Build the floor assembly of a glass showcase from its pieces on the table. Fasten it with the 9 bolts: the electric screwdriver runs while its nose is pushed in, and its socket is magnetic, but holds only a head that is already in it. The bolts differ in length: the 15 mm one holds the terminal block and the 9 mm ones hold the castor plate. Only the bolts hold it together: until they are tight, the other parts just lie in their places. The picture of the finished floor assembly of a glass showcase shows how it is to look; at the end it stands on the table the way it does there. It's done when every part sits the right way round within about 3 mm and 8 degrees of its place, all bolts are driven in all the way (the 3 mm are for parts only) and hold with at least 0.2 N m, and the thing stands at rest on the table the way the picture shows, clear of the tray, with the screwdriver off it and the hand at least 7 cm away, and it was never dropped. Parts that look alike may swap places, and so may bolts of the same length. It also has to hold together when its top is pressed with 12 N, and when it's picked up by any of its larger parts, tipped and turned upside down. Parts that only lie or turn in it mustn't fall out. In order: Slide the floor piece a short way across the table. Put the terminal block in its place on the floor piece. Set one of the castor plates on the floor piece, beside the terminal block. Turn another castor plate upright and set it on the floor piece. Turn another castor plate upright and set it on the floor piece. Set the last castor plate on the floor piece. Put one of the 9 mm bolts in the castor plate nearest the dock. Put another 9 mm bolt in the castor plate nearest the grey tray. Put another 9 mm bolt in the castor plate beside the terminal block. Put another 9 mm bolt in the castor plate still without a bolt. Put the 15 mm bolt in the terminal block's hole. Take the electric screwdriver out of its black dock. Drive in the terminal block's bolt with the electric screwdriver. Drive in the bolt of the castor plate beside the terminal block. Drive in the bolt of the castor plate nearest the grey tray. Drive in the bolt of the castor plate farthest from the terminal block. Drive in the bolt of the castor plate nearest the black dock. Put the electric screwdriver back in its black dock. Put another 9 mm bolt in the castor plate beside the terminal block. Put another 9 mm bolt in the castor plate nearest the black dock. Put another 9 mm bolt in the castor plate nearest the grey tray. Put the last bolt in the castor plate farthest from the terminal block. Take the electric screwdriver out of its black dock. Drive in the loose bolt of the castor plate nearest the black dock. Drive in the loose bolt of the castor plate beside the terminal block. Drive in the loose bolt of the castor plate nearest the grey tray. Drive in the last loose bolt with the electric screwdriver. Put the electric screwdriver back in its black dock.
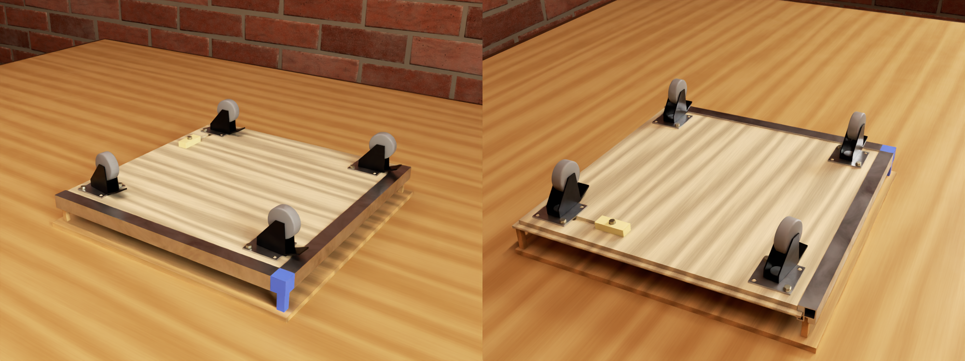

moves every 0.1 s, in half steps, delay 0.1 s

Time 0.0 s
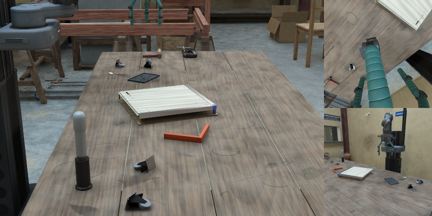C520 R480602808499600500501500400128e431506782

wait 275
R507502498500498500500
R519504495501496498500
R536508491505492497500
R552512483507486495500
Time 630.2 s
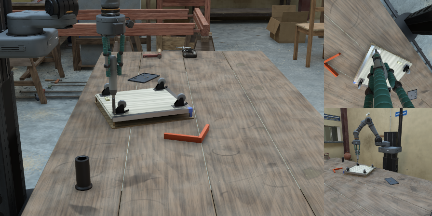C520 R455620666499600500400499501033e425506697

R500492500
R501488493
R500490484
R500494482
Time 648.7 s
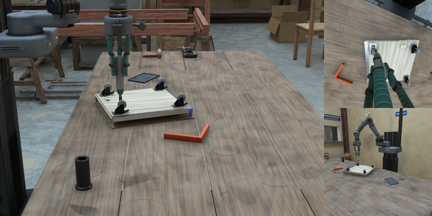C520 R461622675499600500412499547033e429507703

hold
hold
hold
hold
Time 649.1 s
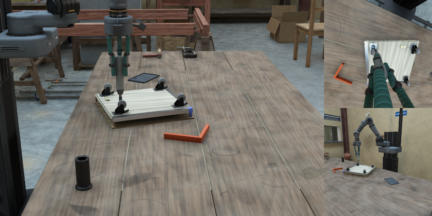C520 R460622675499600500411499546033e429507703

hold
hold
hold
hold
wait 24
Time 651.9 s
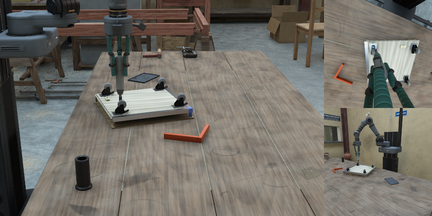C520 R460622675499600500412499547033e429507703

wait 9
R501504498
R501500498
R500488500
R500476500
R500462500
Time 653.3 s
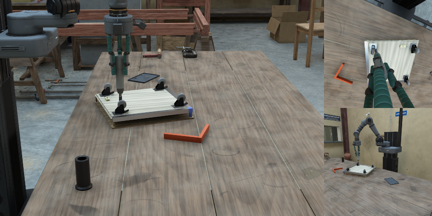C520 R461621675499600501412499547033e429507704

R500450500
R500450500
R500454500
R500464500
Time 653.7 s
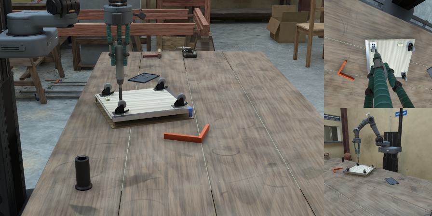C520 R461613675499600500412499547033e424504707

R500476497
hold
R501496498501500498500
hold
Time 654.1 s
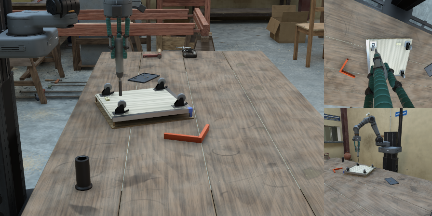C520 R461606675499600500412499547033e422503708

hold
hold
B500496500
B500486500
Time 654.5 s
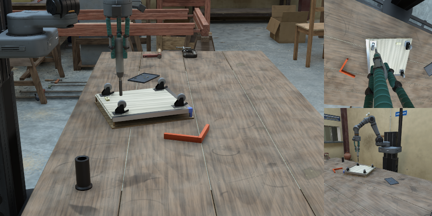C520 R461606675500600501412499547033e422503708

B500473500
B500461500
B500452500
B500445500
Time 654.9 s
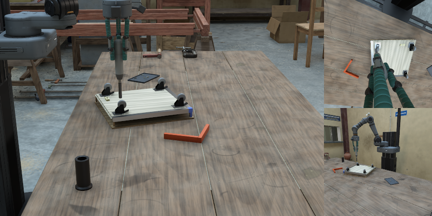C520 R461606665500600501412499547033e422503698

B500440500
B500438499
B500438499
B500441500
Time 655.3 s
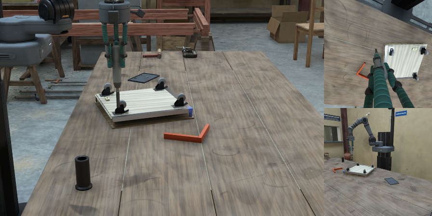C520 R462606638500600501412499547033e423503671

B500447500
B499456500
R499498504 B499466500
B501477500
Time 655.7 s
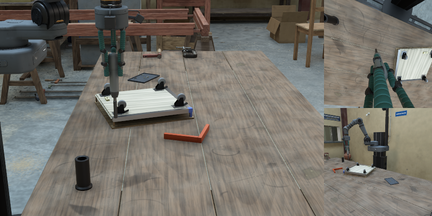C520 R462606614500600501412499547033e423503647

B501489500
R502498504499500502500
hold
hold
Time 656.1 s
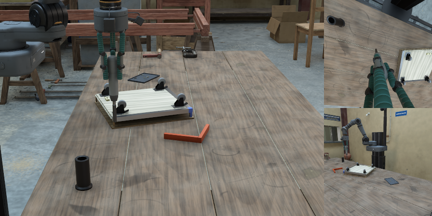C520 R462606607499600501412499547033e424503641

hold
hold
hold
hold
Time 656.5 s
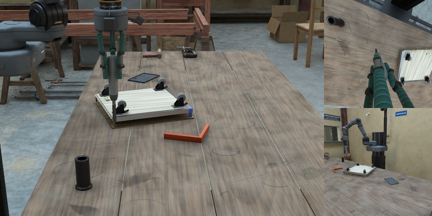C520 R462606608499600501412499547033e424503641

hold
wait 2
R498498499
R496496489500504500500
R493496477500508500500
